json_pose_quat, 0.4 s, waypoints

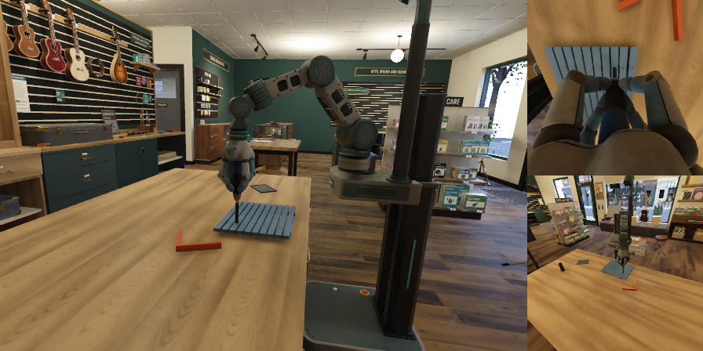R 508 333 159, 1 1 -100, 69 -73 0, 24, tips 0 -23 155, 21 0 155, 0 21 155, -22 0 156. Base. Camera 289 1224 398, 14 -97 -21, -99 -15 4
{"arm": {"position": [0.508, 0.333, 0.159], "rotation": [0.001, -0.929, -0.371, -0.003], "gripper": 0.024, "thumb": [0.000, -0.023, 0.155], "index": [0.021, 0.000, 0.155], "middle": [0.000, 0.021, 0.155], "ring": [-0.022, 0.000, 0.156]}, "base": [0.000, 0.000, 0.000]}

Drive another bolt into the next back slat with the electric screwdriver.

{"arm": {"position": [0.508, 0.333, 0.155], "rotation": [0.002, -0.929, -0.370, -0.003], "gripper": 0.010, "thumb": [0.001, -0.009, 0.149], "index": [-0.007, 0.003, 0.138], "middle": [0.005, -0.004, 0.141], "ring": [0.004, 0.003, 0.141]}}
